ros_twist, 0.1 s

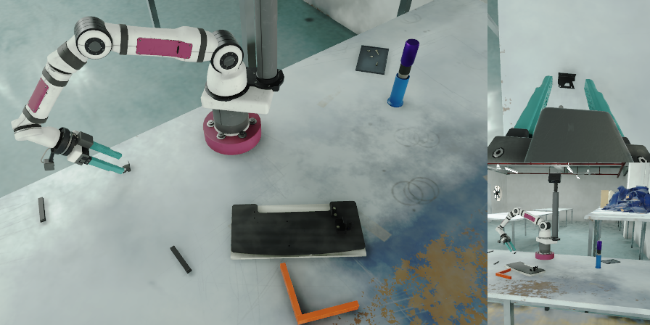R 191 -280 36, -32 56 -76, 86 50 1, 47. Camera 812 264 857, -63 -18 -76, -21 98 -6

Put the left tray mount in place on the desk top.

twist: {linear: {x: -0.022, y: 0.026, z: -0.050}, angular: {x: -0.05, y: 0.06, z: -0.09}}
gripper: {position: 0.040}
